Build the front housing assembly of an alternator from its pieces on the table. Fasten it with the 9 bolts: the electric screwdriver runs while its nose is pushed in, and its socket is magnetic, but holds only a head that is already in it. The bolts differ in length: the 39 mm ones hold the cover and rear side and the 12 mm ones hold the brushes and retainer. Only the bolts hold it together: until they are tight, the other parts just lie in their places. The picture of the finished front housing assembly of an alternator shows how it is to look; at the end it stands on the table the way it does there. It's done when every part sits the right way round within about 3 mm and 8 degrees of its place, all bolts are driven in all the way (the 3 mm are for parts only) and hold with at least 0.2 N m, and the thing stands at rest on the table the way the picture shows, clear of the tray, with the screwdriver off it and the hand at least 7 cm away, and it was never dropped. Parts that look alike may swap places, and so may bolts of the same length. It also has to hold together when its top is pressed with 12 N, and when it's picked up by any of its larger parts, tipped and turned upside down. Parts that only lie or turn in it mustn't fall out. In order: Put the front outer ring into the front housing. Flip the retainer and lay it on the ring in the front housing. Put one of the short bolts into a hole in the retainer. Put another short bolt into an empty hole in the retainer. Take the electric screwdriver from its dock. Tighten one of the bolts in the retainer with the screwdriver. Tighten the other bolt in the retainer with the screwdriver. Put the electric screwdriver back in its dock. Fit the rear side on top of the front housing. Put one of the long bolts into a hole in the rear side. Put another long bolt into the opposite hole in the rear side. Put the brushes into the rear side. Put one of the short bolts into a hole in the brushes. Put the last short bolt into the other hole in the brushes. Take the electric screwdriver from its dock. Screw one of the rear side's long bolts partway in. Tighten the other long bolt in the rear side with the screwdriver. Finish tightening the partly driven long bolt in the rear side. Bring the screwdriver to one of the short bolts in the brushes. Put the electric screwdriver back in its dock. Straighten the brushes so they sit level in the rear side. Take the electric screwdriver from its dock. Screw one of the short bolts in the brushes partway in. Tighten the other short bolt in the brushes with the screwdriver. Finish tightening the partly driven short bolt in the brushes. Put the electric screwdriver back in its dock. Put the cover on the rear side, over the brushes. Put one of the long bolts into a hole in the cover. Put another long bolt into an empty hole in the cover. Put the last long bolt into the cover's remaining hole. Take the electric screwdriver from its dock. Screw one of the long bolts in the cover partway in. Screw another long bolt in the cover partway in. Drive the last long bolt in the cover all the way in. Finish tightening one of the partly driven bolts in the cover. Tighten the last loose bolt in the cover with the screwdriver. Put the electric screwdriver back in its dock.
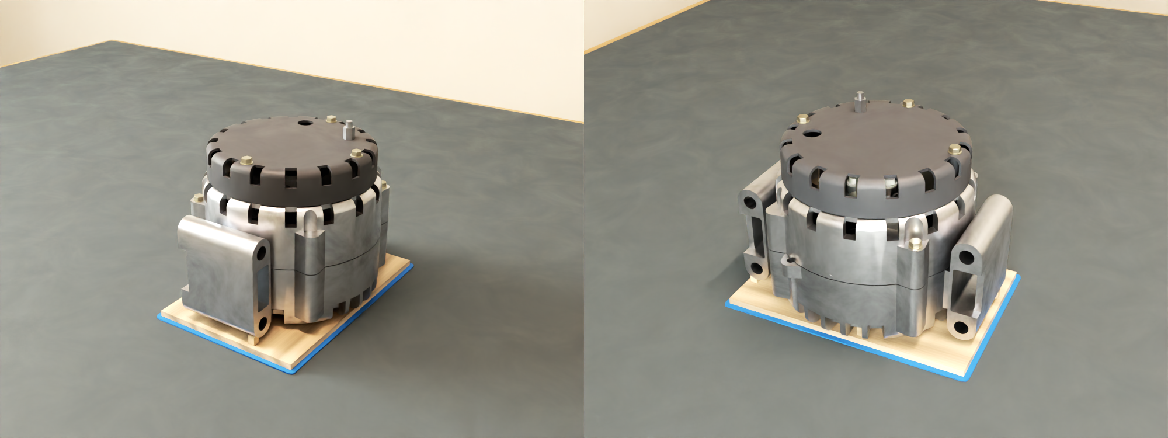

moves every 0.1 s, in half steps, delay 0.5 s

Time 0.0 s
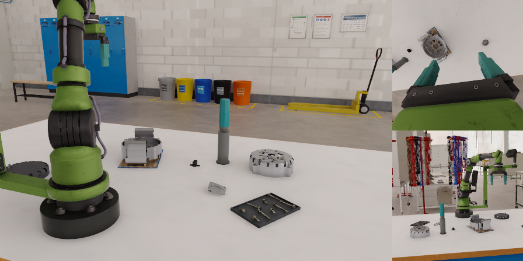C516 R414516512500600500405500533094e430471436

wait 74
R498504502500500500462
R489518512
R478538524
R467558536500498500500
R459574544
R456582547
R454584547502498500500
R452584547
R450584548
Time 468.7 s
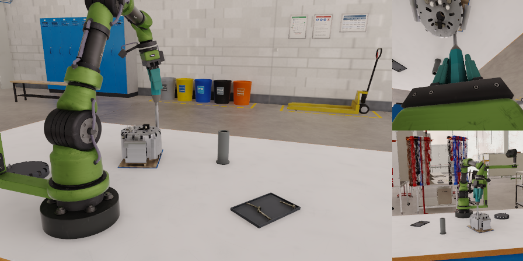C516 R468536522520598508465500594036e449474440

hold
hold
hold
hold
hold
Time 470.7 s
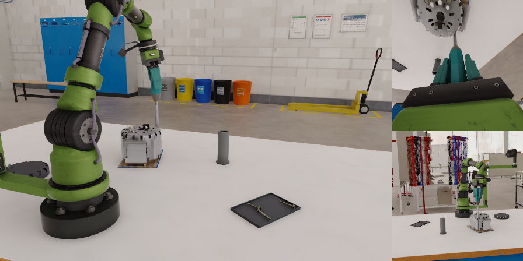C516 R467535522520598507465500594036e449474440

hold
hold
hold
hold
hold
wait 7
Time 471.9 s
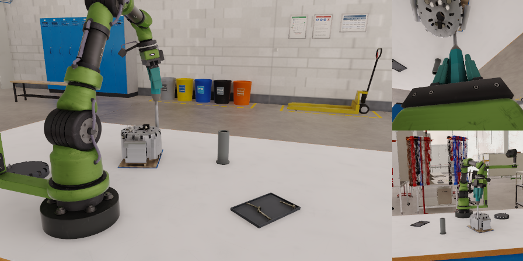C516 R467535522520598507465500594036e449474440

hold
hold
hold
hold
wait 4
R500500500
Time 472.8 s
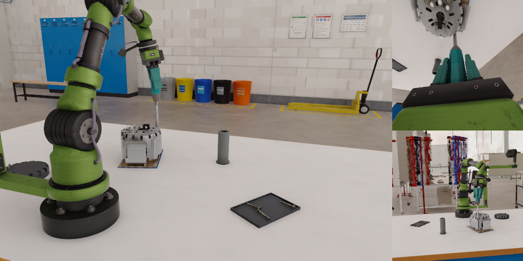C516 R467535522520598507465500594036e449474440

R500502500
R500502498
R500502498
R500504500
R500506500
R500508500
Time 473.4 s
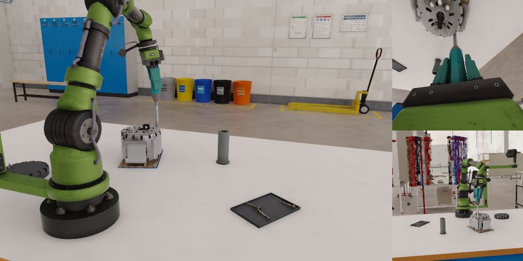C516 R467535522520598507465500594036e449474440

R500510500
hold
hold
hold
hold
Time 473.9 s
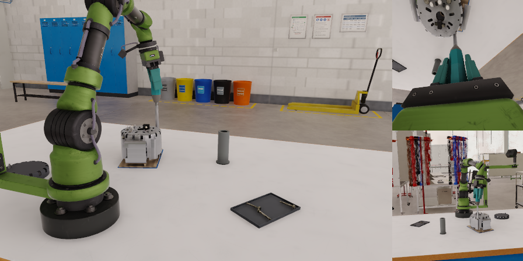C516 R468536522520598508465500594036e449474440

hold
hold
hold
hold
hold
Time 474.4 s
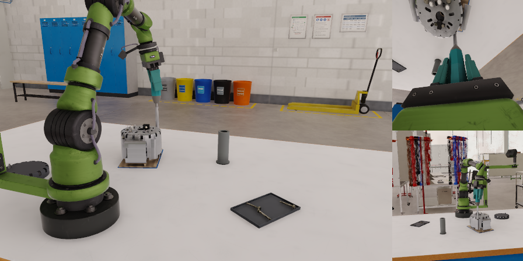C516 R468537522520598507465500594036e449474440

hold
R498506498
R498508498
R498508498
R498510498
R497510497
R496510499
R496510499
hold
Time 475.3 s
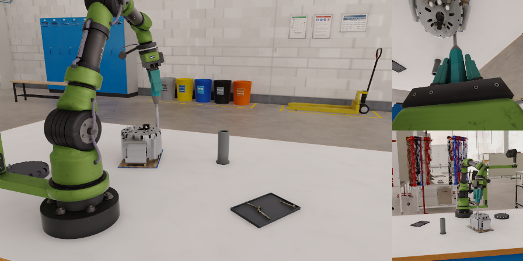C516 R468537522520598508465500594036e449474440

hold
hold
hold
hold
hold
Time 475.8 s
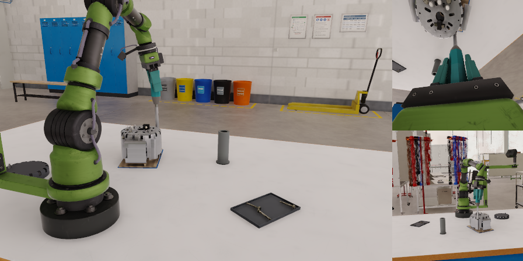C516 R467538522521597508465500594036e448474440

hold
hold
hold
hold
hold
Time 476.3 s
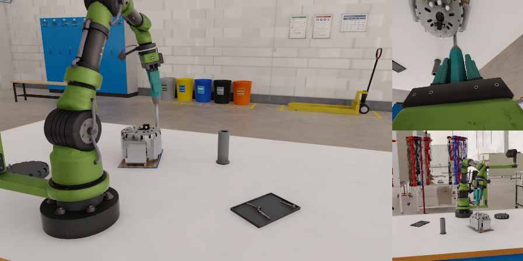C516 R467538522521597508465500594036e448474440

hold
hold
hold
hold
hold
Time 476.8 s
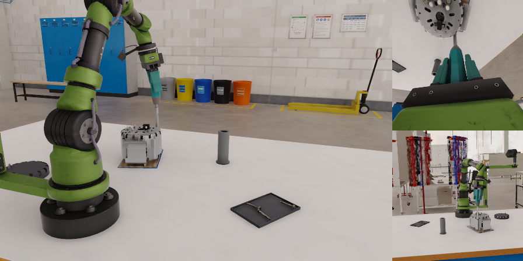C516 R467538522521597508465500594036e448474440

hold
hold
hold
hold
hold
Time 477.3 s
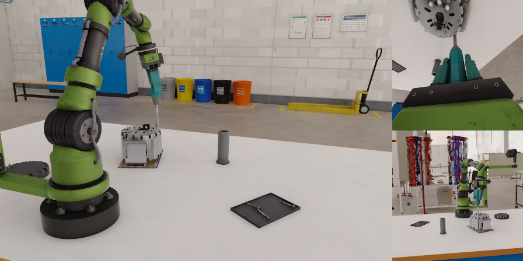C516 R467538522521597508465500594036e448474440

R500508500
R502510500
R502510500
hold
hold
hold
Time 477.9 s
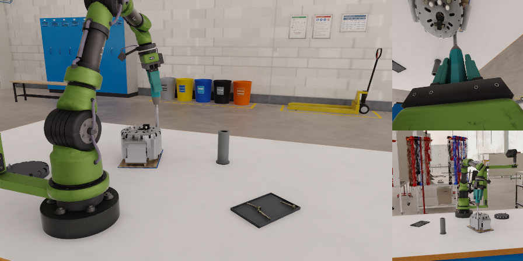C516 R467538522521597508465500594036e448474440

hold
R500508500
hold
R500510498
hold
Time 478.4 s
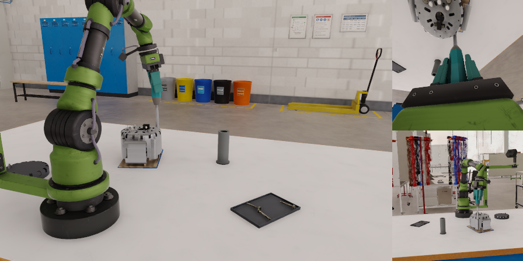C516 R468538522520598508465500594036e449474440

hold
hold
R500510500
hold
hold
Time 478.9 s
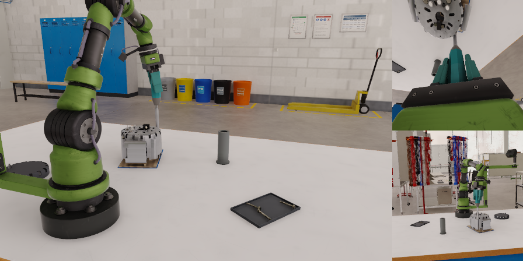C516 R468539522520598508465500594036e449474440

R500510500
hold
hold
hold
hold
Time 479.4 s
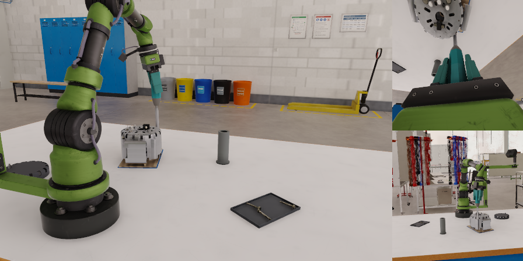C516 R468539522520598508465500594036e449474440

R500510500
hold
R500510500
hold
R500512500
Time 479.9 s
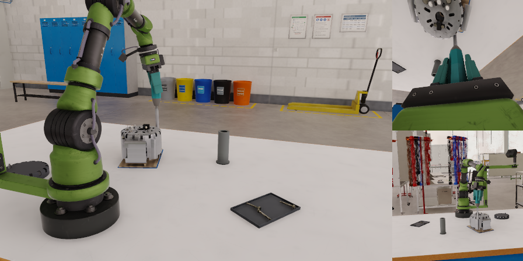C516 R468539522520598508465500594036e449474441

hold
hold
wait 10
R500502500
R500484500
R498464500
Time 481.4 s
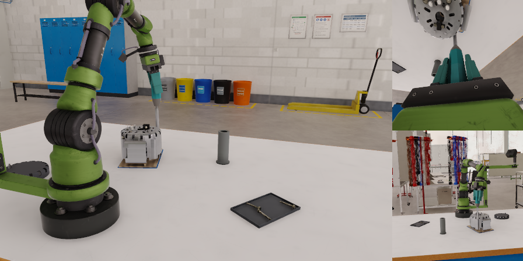C516 R468539522520598507465500594036e449474441

R498448500
R495448495
R486458482
R471472467500500502500
R452488450502500502500
R442498440502500502500
R439500437
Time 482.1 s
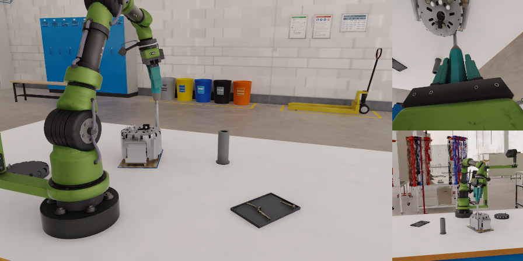C516 R468533522520598507465500594036e448474440

R441500437499500504500
R442496438501500504500
R451496446
R462502461500500502500
R477504476
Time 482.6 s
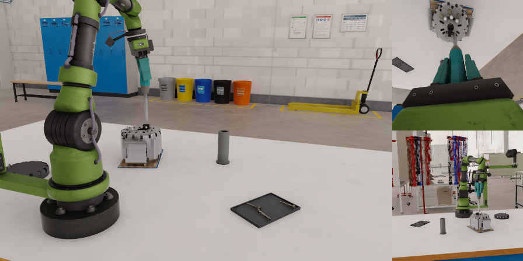C516 R458527511519598508465498594036e443469429

R490502490
hold
hold
hold
R500498500
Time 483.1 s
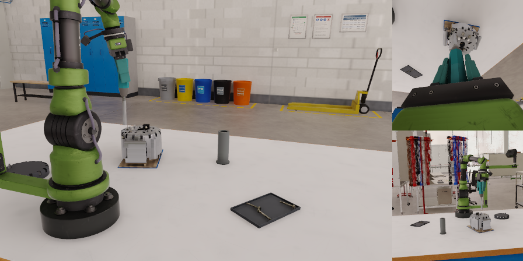C516 R444527496516598509465497594036e436466414

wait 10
R500502500
R502512502
R503522503
R504524501
R502522498
R500520498
R500516500
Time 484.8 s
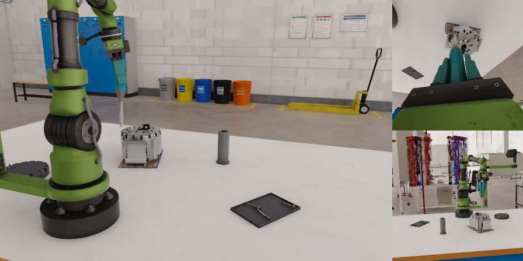C516 R443528495516598509465497594036e436466412

R498510500
R498504500
R500502502
R500502502
R500502500
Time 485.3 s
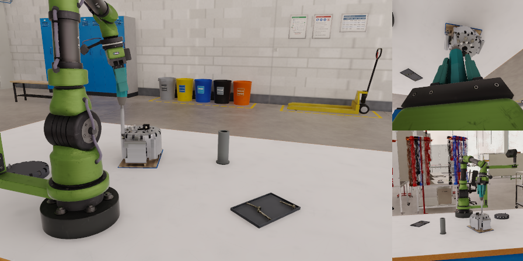C516 R443534495516598509465497594036e436466413

R500504498
R500506498
R500508498
R502510500
R502510500
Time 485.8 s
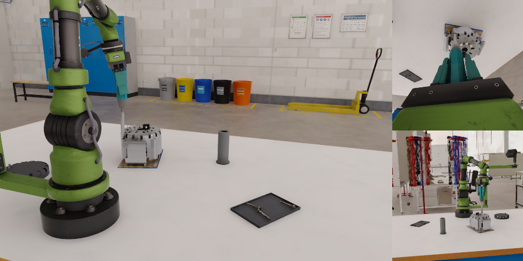C516 R443537495516598509465497594036e436466414

hold
R500508498
hold
hold
hold
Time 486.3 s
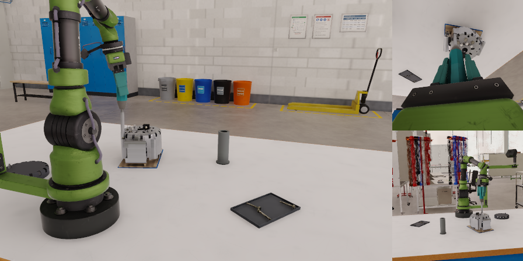C516 R443537495516598509465497594036e436466414

hold
hold
hold
hold
hold
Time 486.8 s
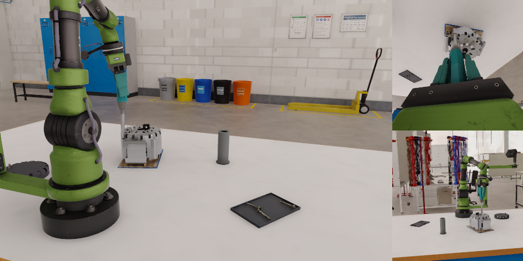C516 R443538495516598509465497594036e436466414

hold
hold
hold
hold
hold
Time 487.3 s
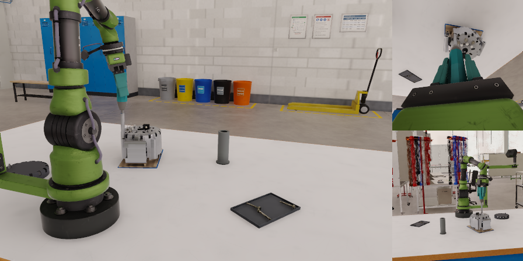C516 R443538495516598509465497594036e436466414

R500506500
R500508500
R500510498
R500510498
R500510500
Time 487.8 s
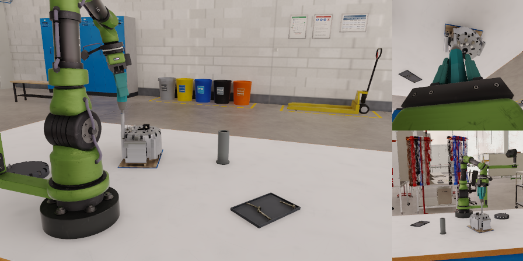C516 R443538495516598509465497594036e436466414

hold
R500510500
hold
R500510500
hold
